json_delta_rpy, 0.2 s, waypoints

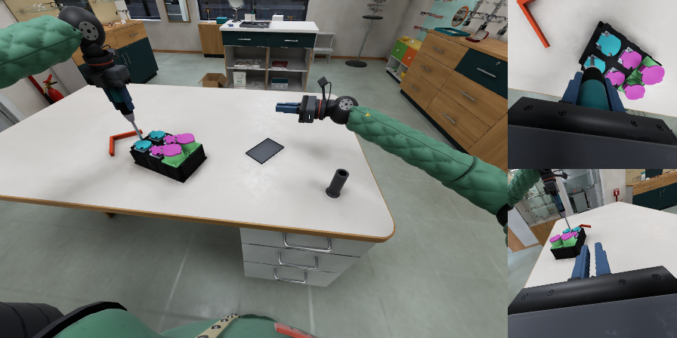R 763 -7 207, 17 98 -10, 98 -18 -1, 11. L 672 510 228, 0 0 -100, -1 -100 0, 36. Base. Camera 142 12 528, 69 8 -72, 12 -99 0

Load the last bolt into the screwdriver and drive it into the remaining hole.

{"right": {"position": {"x": 0.0, "y": -0.2, "z": 0.0}, "rotation": {"roll": 0.1, "pitch": 0.0, "yaw": 0.0}}, "left": {"position": {"x": 0.0, "y": -0.2, "z": -1.1}, "grip": 0.26}}
